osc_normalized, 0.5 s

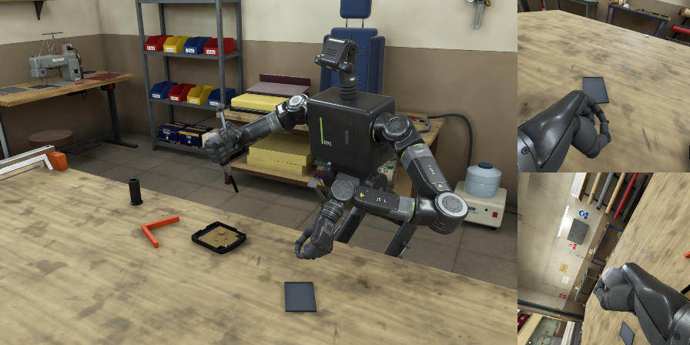R 591 -43 313, 24 96 17, 96 -21 -18, 0, tips 35 64 103, 20 37 68, 6 36 68, -9 32 64, -21 30 63. L 561 214 45, 47 -51 -72, -62 -77 14, 0, tips 18 -39 106, 19 -51 108, 7 -45 63, -10 -43 56, -22 -42 51. Base. Camera 1341 903 734, -63 -68 -39, -73 69 -2

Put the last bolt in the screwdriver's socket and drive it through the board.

[0.142, 0.312, -0.009, 0.161, 0.100, -0.131, 1.00, 0.000, 0.000, 0.000, 0.006, 0.001, 0.000, -0.009, 0.000, 0.005, 0.004, -0.005, -0.006, 0.000, 0.000, 0.000, -0.015, -0.056, 0.025, -0.235, -0.056, -0.327, 1.00, 0.000, 0.000, 0.000, 0.000, 0.000, 0.000, 0.000, 0.000, 0.000, 0.000, 0.000, 0.000, 0.000, 0.000, 0.000, 0.000, 0.000, 0.000]
